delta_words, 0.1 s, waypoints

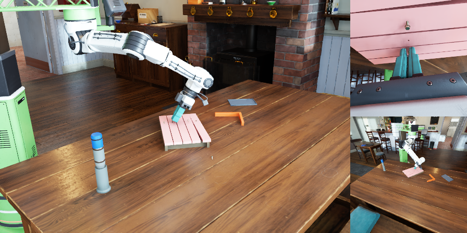R -17 569 1434, -51 85 -13, 25 0 -97, 6. Base. Camera 625, -1 36 93, 100 3 0

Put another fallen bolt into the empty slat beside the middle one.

R down 2 tipaway 0 close 6 B500500500
